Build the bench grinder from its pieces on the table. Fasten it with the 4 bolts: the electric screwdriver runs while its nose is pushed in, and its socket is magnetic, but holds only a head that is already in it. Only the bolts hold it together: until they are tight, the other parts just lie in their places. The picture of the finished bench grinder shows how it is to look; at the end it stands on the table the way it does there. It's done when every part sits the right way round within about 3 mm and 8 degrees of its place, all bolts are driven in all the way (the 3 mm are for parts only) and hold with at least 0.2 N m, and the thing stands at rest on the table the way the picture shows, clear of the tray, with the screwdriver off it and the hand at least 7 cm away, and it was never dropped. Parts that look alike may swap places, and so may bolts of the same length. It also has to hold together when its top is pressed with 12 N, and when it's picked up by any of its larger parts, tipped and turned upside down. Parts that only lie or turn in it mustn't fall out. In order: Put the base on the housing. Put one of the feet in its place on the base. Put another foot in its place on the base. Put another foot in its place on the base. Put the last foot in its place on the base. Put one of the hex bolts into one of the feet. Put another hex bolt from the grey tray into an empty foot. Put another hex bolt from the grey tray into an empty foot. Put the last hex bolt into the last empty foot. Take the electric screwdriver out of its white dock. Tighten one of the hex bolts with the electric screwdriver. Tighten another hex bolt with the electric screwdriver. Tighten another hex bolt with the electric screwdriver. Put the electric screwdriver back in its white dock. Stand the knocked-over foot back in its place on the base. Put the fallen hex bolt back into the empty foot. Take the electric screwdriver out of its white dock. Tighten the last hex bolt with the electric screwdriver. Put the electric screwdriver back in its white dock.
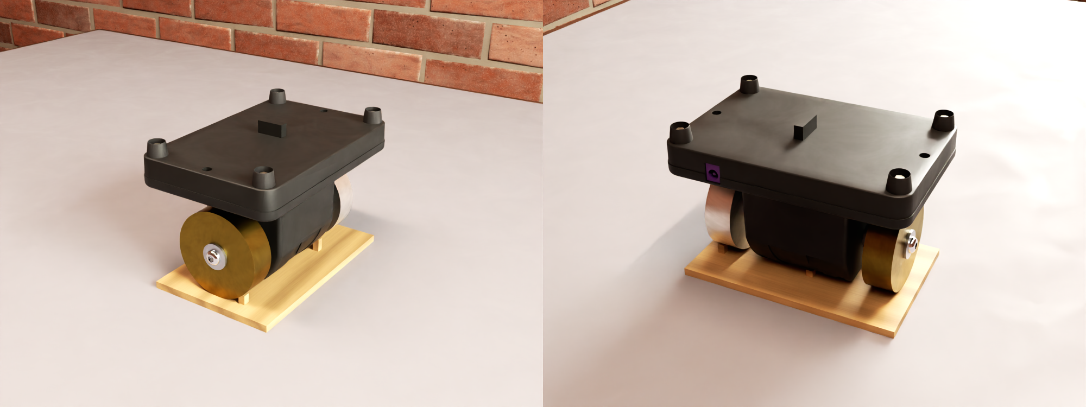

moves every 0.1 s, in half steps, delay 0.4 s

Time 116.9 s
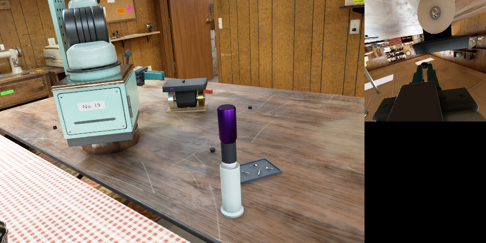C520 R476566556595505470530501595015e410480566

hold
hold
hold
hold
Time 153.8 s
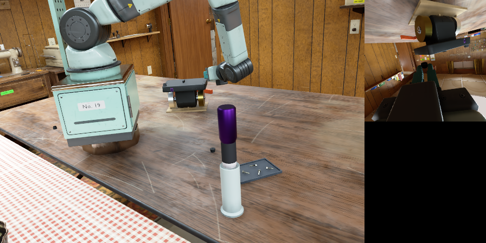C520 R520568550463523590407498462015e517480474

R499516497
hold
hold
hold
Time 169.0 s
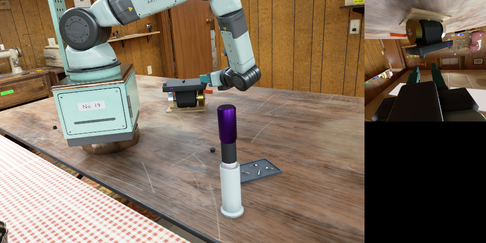C520 R518569539447518583416502446033e519485471

R511522420475462467500
R508522423479462466500
R504522423481460467500
R500522422482460465500
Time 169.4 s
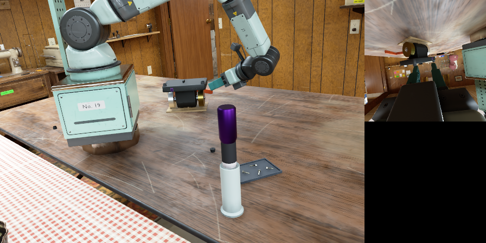C520 R524573522434546559434503424033e517479478

R498520422487462462500
R494522420489462461500
R490522421491462462500
R489522425494462460500
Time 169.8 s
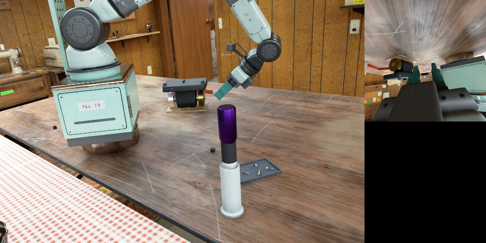C520 R526578504435570531459502409033e515472482

R486522426498462460500
R482520427500462460500
R477520429502464461500
R474518431507464460500
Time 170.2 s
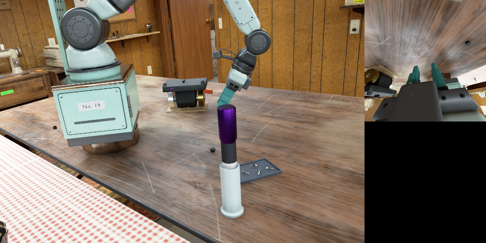C520 R525583487453588508487503401033e509462482

R473516433508462461500
R471518434510462461500
R471520440512464464500
R476524450510470470500
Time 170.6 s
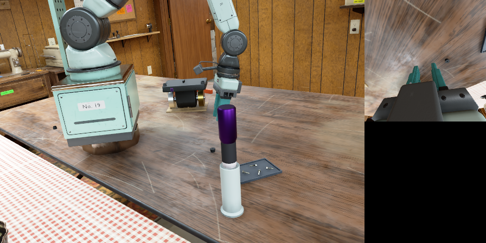C520 R522587473476597500513503401033e503454475

R484528465507478479500
R492528480506488489500
R497522495
R500514500
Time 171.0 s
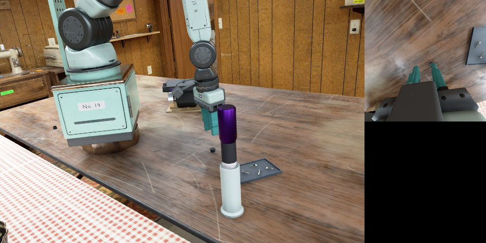C520 R515591457508600506545502410033e496453452

hold
hold
hold
hold
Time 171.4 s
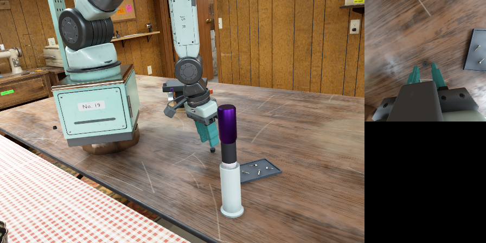C520 R512597452517598512554501416033e494459439

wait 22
R500500500500500500495
R498502499
R498504499
R500508500
R503512499
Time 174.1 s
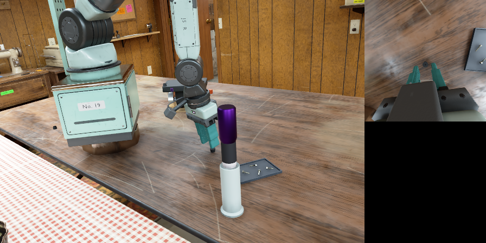C520 R513598452517598511554501416033e495459439

R501514498
R500516500
R500516500
R500514500
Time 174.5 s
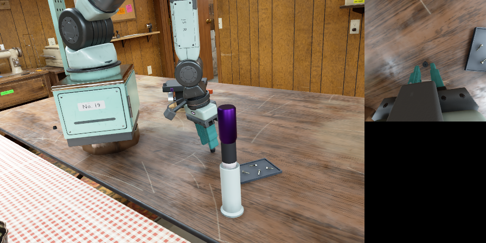C520 R512599452517598511554501416028e496460439

R500508500
R498506499
R498504499
hold
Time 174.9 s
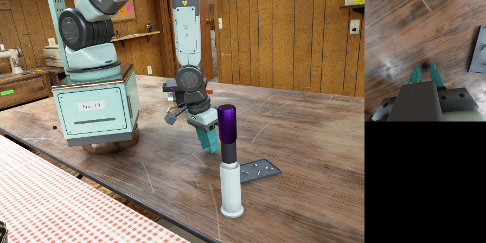C520 R512602452517598511554501416028e498463439

R500500500500500500483
hold
hold
hold
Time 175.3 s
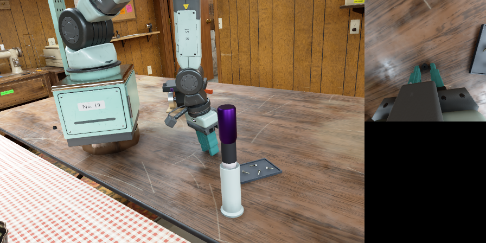C520 R512604452517598511554501416028e499465438

hold
R500500500500500500495
R500500500500500500504
hold
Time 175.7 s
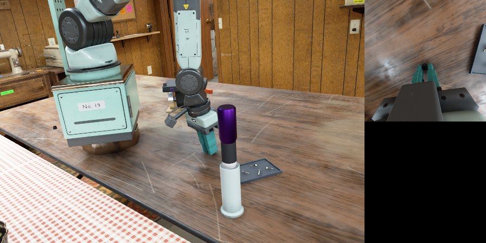C520 R512604452517598511554501416015e499465438

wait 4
R500500500497500503500
R500498500493500508500
R500498500488500519500
R500496500482500530500
R500494500477500539500
R500494500471500543500
R502494501470500547500
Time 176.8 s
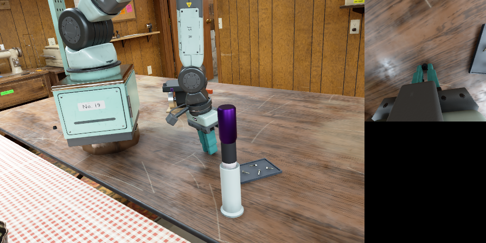C520 R512603452512599508554500416015e500464442

R504494501470500547500
R504496501471500545500
R501496503470500547500
R502498501470500547500
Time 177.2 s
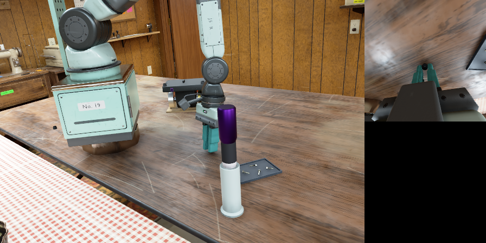C520 R512602452483598490554501416015e509464465

R501498503470500547500
R501498503471500543500
R502500501474500540500
R500500500481500532500
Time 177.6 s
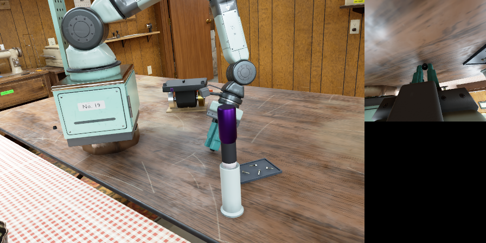C520 R513601452455585472553501415015e516475485

R500500500487500521515
R500502500494498511512
hold
R500500500500500500500
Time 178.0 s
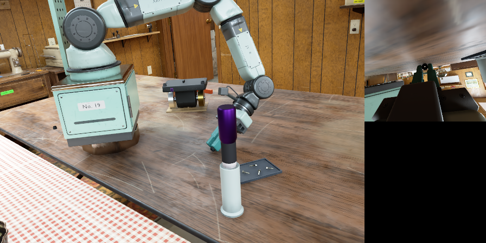C520 R513601453429555456553500415015e520494494

hold
R500500500502500494500
R499500497506500487500
R497500497513500479500
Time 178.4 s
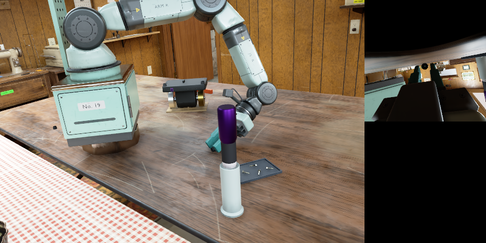C520 R513601453426548453554500416027e521501496

R498498499520500471500
R498498499525500462500
R498500499527500456500
R496502499529500457500
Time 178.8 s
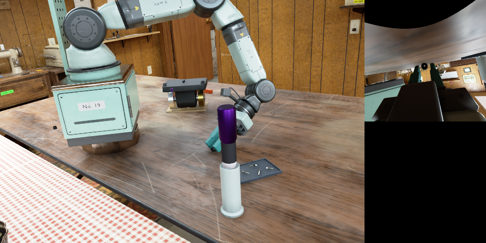C520 R513601452429554455554499416027e521498496

R496502499529500457500
R496502499527500454500
R498504499527500454500
R499504497529500455500
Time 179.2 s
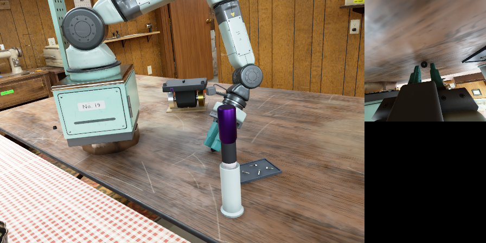C520 R512601452449579467554500416027e518481489

R501504498529500455500
R501504498525500462500
R501504498521502467500
R502502501514502475500
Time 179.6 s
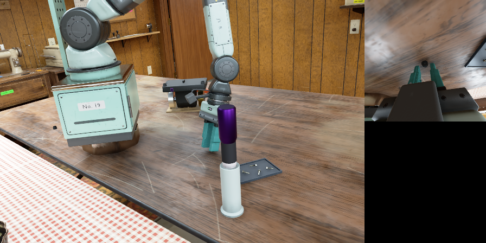C520 R512602452479597486554500416027e512467475

R500502500509500484500
hold
hold
hold
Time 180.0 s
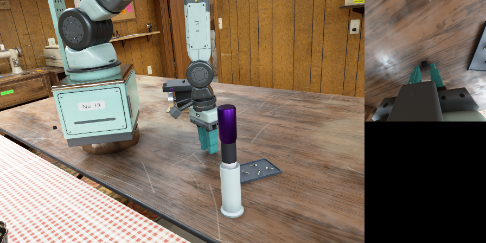C520 R512603452506600504553500415027e504462451

hold
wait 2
R500500500501500498500
hold
hold
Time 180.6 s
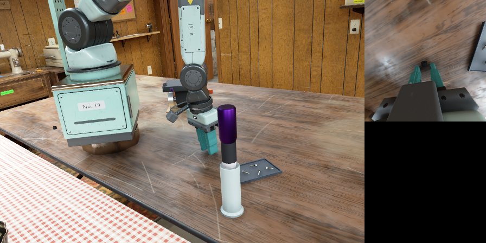C520 R512603452510599507553500415027e501463445

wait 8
R502502501
hold
R502504501500498500500
R502504501
R502504501
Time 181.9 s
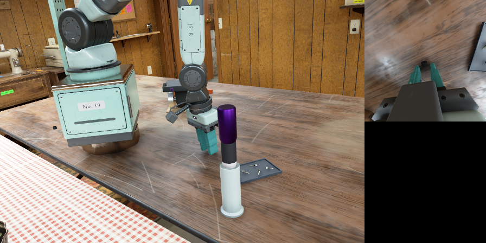C520 R512603452511599507553500415027e501463444

hold
hold
R500500500500498500483
hold
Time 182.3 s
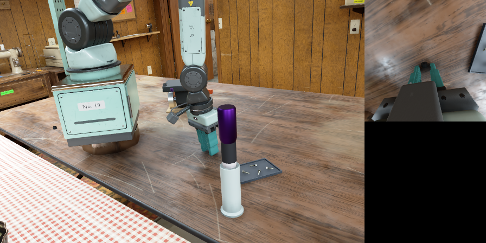C520 R512604452511599507554500416027e501464444

hold
hold
hold
hold
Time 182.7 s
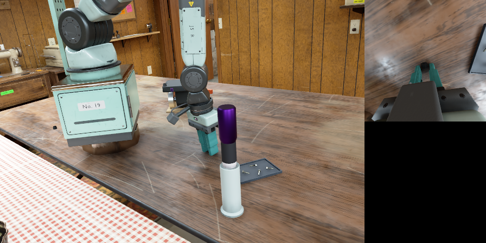C520 R512604452511599507555500416016e501464444

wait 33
R500496500
R499488502
R501476504499502502500
R506462513498506506500
R515456526496510513500
R526464548490520524500
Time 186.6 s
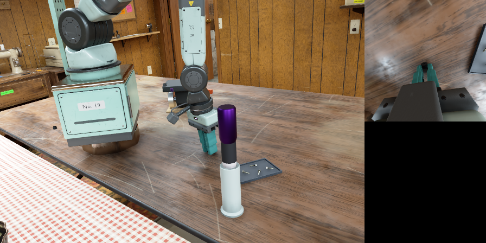C520 R512603452511599507555500416014e501464444

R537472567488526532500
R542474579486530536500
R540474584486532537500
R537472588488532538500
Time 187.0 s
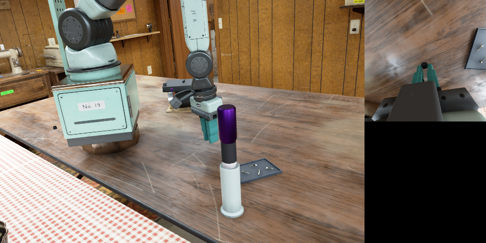C520 R514595456504600504549501413014e499457451

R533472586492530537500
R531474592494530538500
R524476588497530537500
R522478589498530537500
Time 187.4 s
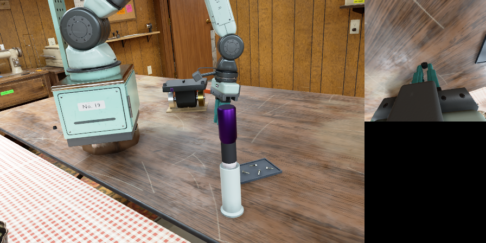C520 R523589473478597495528502404015e505456478

R521478593500530538500
R516478593502528539500
R513476590507528538500
R507478590509530537500
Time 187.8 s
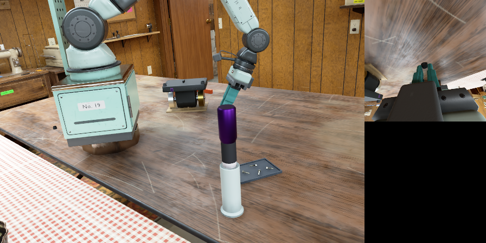C520 R529583493451587499505502400015e510464491

R500480590510530535500
R495480593510528533500
R491478592512528533500
R486478588513528531500
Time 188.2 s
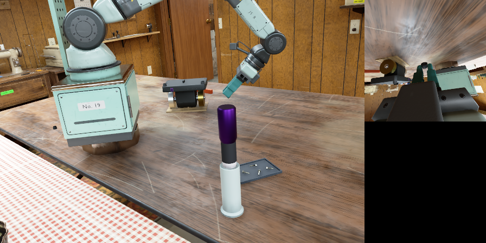C520 R532578513430570513483502401014e516478496

R483478587515528530500
R480480588516528528500
R476482587518528529500
R473482584519528527500
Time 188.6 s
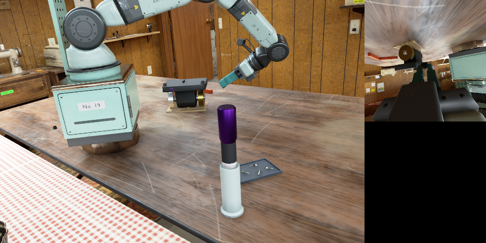C520 R531573534420550534462502407014e519489498

R472482581519528525500
R471482583519526525500e500512506
R472486575518524523500
R478502556513520517500
